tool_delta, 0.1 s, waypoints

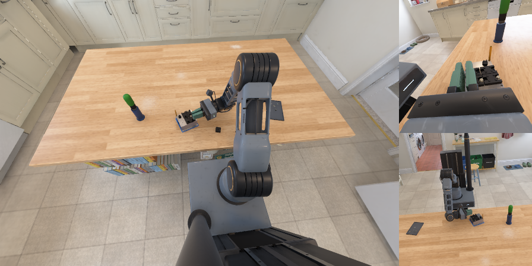R -25 564 403, -91 9 -39, -40 -2 92, 7. Base. Camera 654, 0 88 47, 100 0 0

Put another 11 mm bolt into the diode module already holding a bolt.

R500500501500499500493 B500500500
